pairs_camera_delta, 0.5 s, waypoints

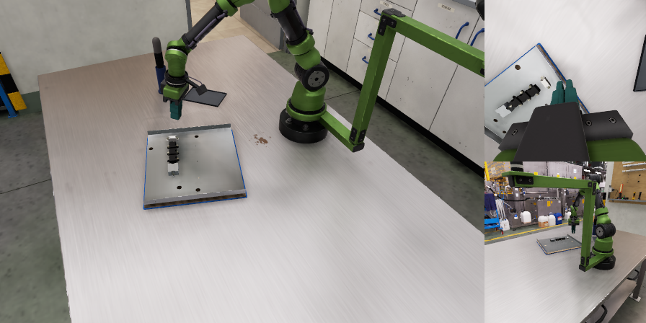R -216 -155 1166, -14 69 70, 24 -67 71, 6. Camera 752, 0 -74 -67

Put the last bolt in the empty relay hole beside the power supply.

position x=-22 y=+82 z=-70 rotation rx=-2.6 ry=+3.3 rz=-26.0 grip=-2
